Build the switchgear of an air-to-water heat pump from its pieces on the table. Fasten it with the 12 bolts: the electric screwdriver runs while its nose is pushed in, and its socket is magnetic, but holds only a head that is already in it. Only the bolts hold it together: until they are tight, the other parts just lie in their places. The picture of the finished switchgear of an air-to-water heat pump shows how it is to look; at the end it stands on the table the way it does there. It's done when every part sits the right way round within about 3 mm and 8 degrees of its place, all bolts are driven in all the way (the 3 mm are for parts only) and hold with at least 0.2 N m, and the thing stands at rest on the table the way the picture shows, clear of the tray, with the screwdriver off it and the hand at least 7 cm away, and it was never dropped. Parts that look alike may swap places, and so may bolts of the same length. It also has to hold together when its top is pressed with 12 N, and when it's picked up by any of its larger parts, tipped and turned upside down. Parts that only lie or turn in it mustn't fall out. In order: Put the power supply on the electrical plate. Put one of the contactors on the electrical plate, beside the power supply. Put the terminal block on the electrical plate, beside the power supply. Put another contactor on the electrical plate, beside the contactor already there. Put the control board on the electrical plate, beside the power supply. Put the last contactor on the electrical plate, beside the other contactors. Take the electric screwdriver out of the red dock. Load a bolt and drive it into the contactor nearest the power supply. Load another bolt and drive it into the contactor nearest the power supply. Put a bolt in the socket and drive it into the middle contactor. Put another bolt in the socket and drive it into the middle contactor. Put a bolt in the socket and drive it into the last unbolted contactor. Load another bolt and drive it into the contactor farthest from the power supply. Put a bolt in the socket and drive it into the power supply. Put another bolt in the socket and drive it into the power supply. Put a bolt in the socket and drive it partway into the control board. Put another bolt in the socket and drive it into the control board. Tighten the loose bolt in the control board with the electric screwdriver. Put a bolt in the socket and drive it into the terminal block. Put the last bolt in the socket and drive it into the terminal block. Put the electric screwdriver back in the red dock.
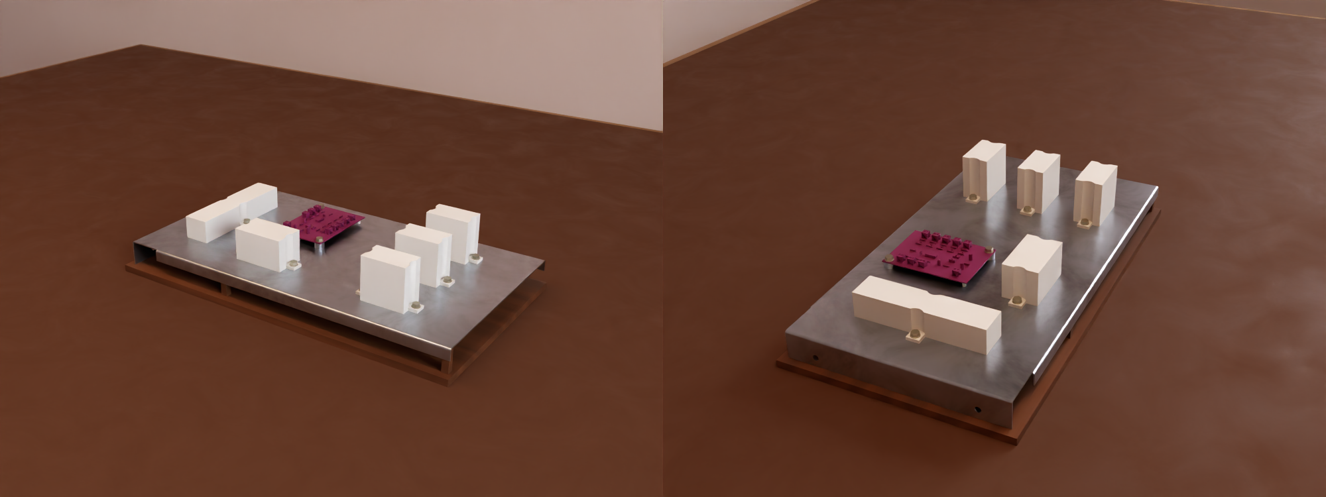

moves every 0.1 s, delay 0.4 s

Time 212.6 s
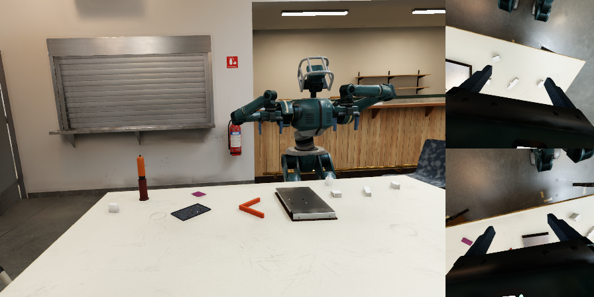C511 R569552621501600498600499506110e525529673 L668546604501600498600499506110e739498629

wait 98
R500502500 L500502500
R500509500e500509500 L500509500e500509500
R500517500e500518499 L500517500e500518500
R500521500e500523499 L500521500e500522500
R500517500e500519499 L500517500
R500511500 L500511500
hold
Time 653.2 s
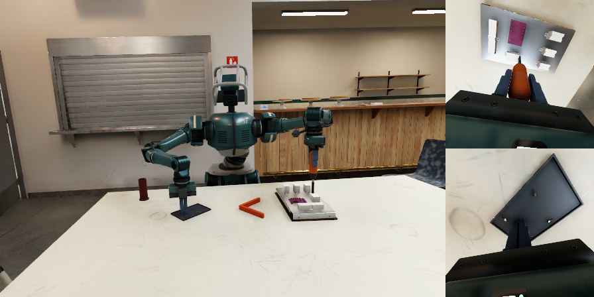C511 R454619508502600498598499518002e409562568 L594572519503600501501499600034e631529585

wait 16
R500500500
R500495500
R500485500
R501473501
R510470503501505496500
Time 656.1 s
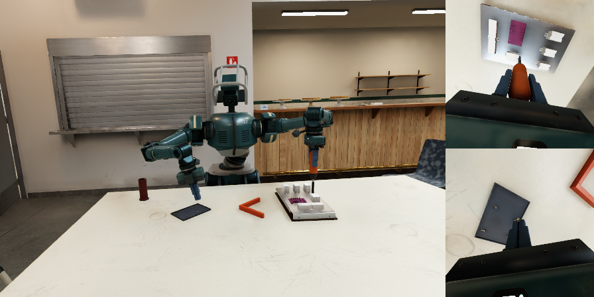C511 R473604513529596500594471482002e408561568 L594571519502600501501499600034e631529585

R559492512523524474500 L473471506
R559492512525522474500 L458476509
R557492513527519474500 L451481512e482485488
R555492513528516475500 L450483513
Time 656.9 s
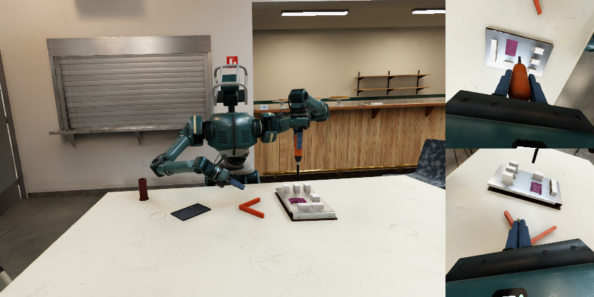C511 R523597525587549504523467409002e418581571 L576552524503600501501499600034e624520580

R525500505507502494500 L464493508e479489491
R518502503 L474500506
R509502501500500500500 L486508503
R502501500 L495512501
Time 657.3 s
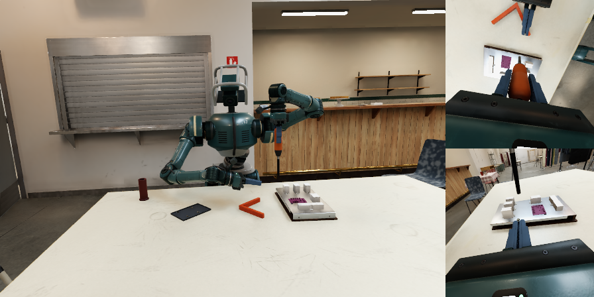C511 R542594529597523504505496400002e429593574 L555546528503600501501499600034e614514574

hold
hold
hold
hold
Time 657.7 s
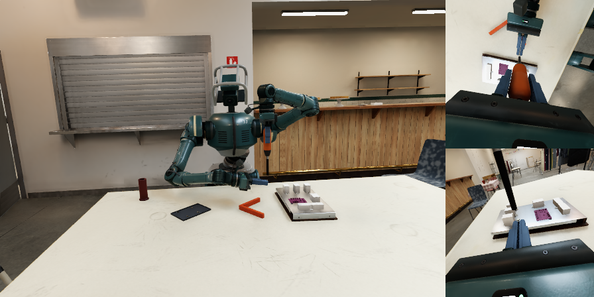C511 R548595530598519504504500400002e434595574 L546547530503600501501499600034e607512571

hold
L500499500500499500500
hold
hold
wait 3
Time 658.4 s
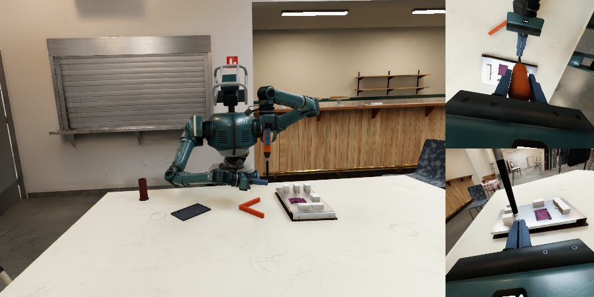C511 R548595531598519504504500400002e434595574 L546548530502600501500499600034e608513571

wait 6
L499502500
L498506499
L498508499
L499507500
L500506500
L501505500
L500506500
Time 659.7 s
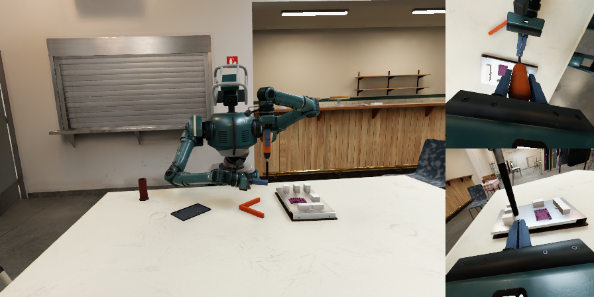C511 R548595531598519504504500400002e434595574 L545550530502600501500499600034e607514570

R500497500 L500507500
L500507500
L499505500
L499503499
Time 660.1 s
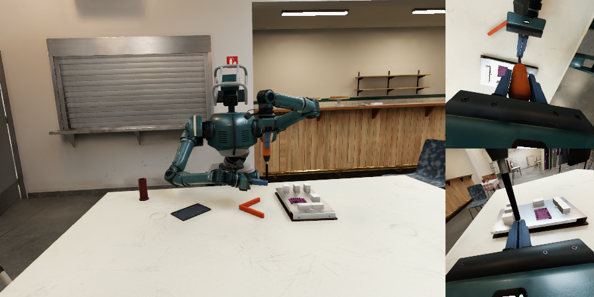C511 R548595531598520504504500400002e434595574 L545552530502600501500499600034e608515570

hold
L500503500
L500503501
L499500501
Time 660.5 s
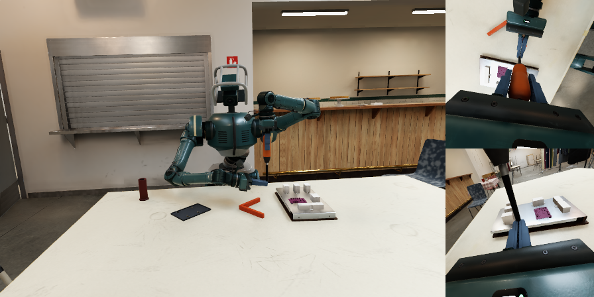C511 R548596531598521504504500400002e434595574 L545554529502600501500499600034e608515570

L499496500
L499496500
hold
hold
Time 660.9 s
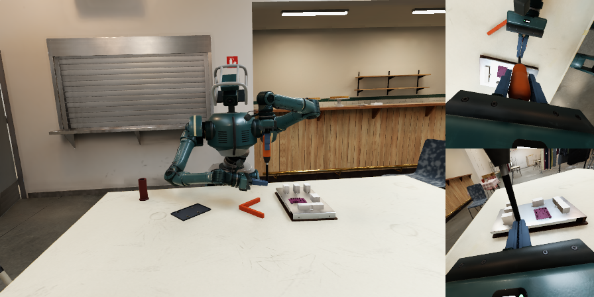C511 R547595531598520504504500400002e434595574 L545554529503600501499499600034e608515570

hold
L499500500
hold
hold
hold
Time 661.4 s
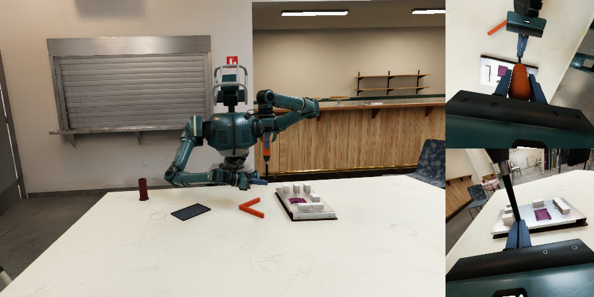C511 R547595531598519504504500400002e434595574 L545552529503600501500499600034e607515570

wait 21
R501500500500500500514
R501500500500500500508
hold
hold
hold
hold
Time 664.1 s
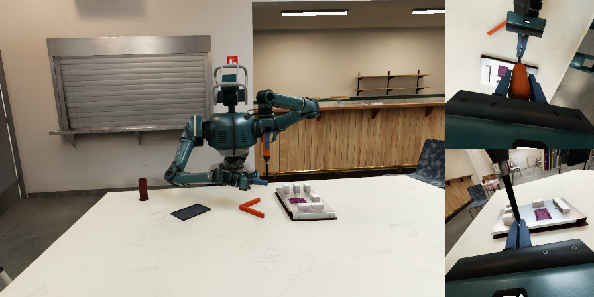C511 R548595531598519504504500400007e434595574 L545552529503600501500499600034e607515570

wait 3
L500494500
R499500500 L501487500
R493499500 L508486496
R485499499 L518491490
R478501499504499503500 L530494483
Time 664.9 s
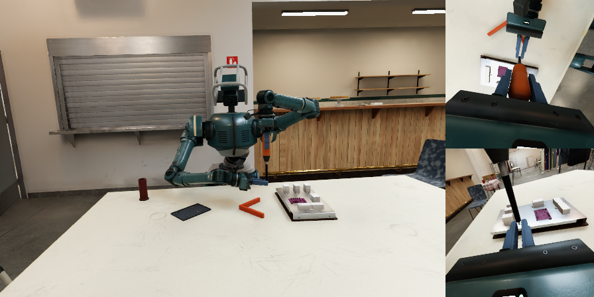C511 R548595530598519504504500400010e434595574 L545552529503600501500499600034e607515570

R472503500509499507500 L540496478
R467505500515498513500 L545498476e514503508
R462508499523498520500 L547501476
R455510498528500527500 L545501476
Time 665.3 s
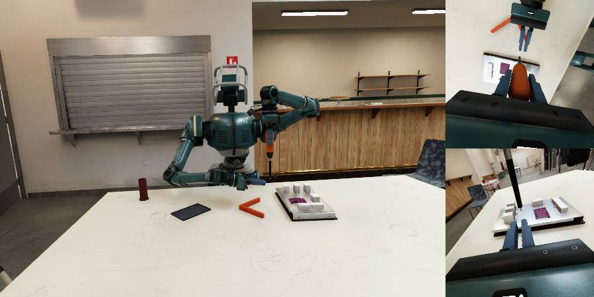C511 R543595530598520504504500400010e432595574 L550548527502600501500499600034e608514571

R448513498531502532500 L545501475500500500500
R444513498531505535500 L544500475
R443511498530508537500 L543500476
R441509498527511540500 L537505480
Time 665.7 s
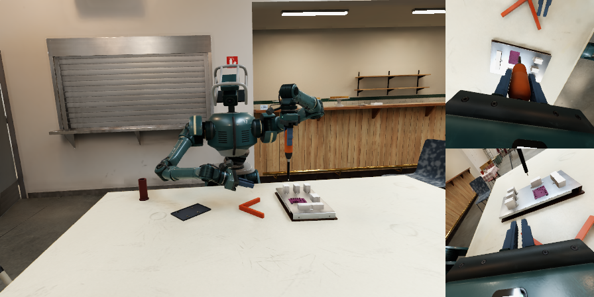C511 R529597530591539514503528404010e423587572 L569548517502600501500499600034e614516573

R440509498523513541500 L527512486
R440508497519515542500 L516520492
R440508496516517543500 L507525497
R443507496511517542500 L502527501
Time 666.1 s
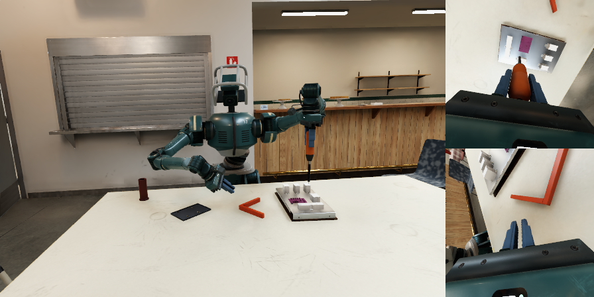C511 R505603529564570532471560425010e417571566 L588548507502600501500499600034e615518574

R445507497508517541500 L501527503
R454508498504515535500e505479493 L500524503
R462511498501512529500 L499520502e506506503
R476514499500507519500 L499513502
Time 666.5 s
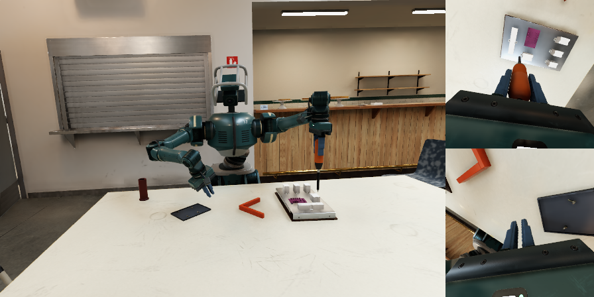C511 R479606527523588542423543453010e416559562 L594558504502600501500499600034e617522573

R488516500500503510500
R496514501
hold
hold
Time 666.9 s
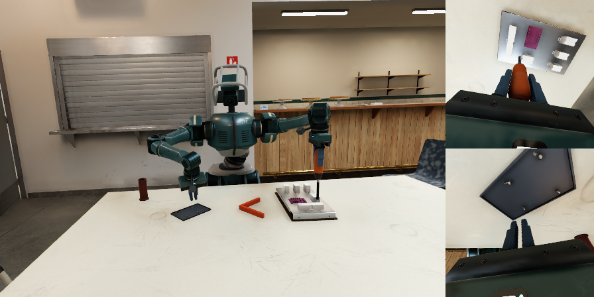C511 R461610526490589545404504472010e418551560 L594568505502600501500499600034e621527575

hold
hold
hold
hold
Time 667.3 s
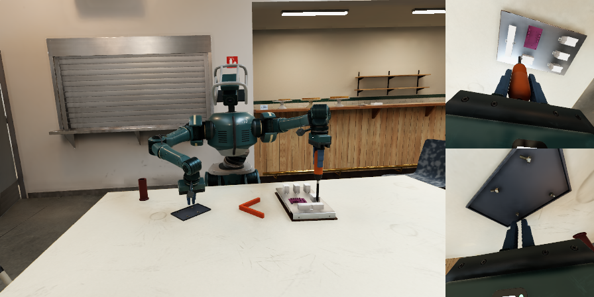C511 R459614526486588545404499474010e419552559 L594569505502600501500499600034e621527575

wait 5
L500500501
L501501503
L501502504
hold
L500500501
L500500502
L499500502
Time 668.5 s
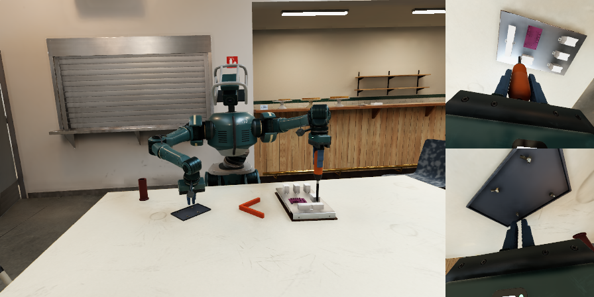C511 R459614526486588545404499473010e419552559 L594569505502600501500499600034e622527575

L498500500
L498500498
L500500497
L501499498
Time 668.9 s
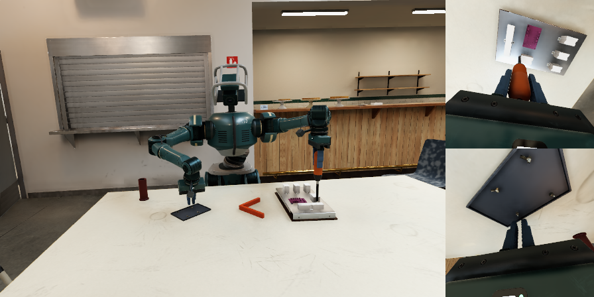C511 R459614526486588545404499473010e419552559 L594570506502600501500499600034e622527576

L502499499
L502500501
L502500502
L501500503
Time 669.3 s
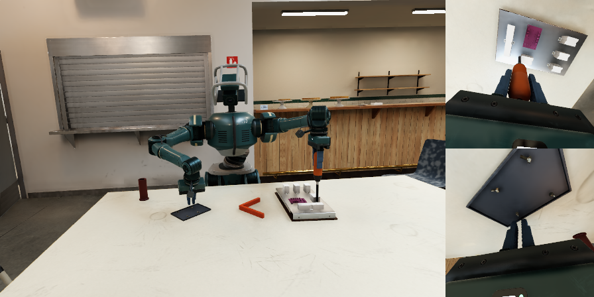C511 R459614526486588545404499473010e419552559 L594570506502600502500498600034e622527575

L499499502
L498500501
L499500500
L500500499
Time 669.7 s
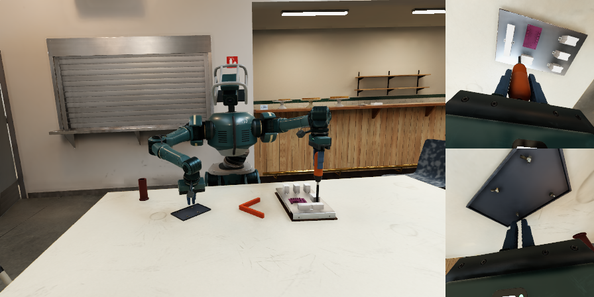C511 R459614526486588545404499473010e419552559 L594571506501600501500499600034e622528576

L500501499
L500502500
L500502500
hold
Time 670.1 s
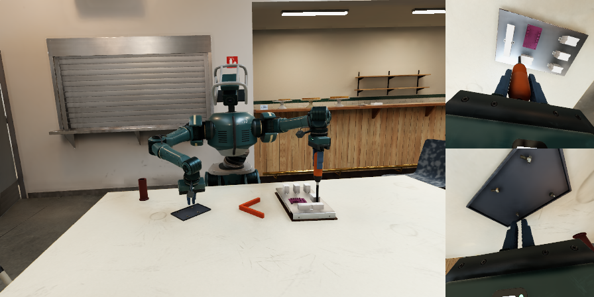C511 R459614526486588545404499473010e419552559 L594571506502600501500499600034e623528576

hold
hold
Le501522496
hold
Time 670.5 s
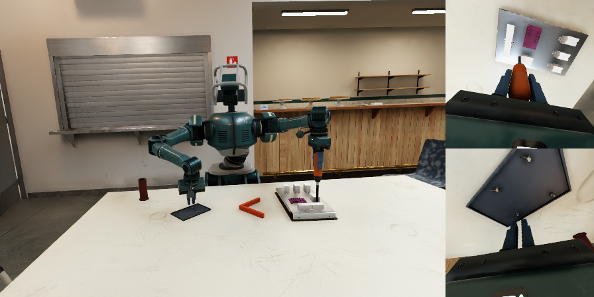C511 R459614526487588545404499473010e419552559 L594571506502600501500499600034e622528576

hold
hold
hold
hold
hold
